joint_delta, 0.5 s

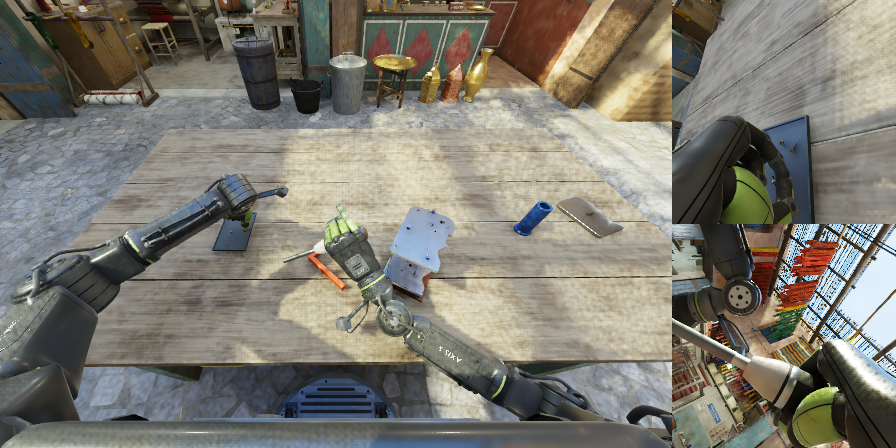R joints 9 28 -53 117 -101 -26 84, 441 8 166, 96 25 -15, -1 55 83, 0, tips 15 43 122, 21 49 125, 4 45 121, -12 47 122, -27 89 109. L joints 55 40 -64 93 29 -92 69, 542 269 39, -13 14 -98, -89 -46 6, 0, tips 18 -39 106, 19 -52 108, 6 -45 63, -11 -43 56, -22 -42 51. Torso joints 376. Base. Head 0 50. Camera 99 1 581, 64 0 -77, 0 -100 0

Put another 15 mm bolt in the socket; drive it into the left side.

R498499503502506503494500t505521491i497473485m500499499r500500500l500500500 L508515489524528520412500t501497498i501504498m500500501r500500500l500500500 B500500500
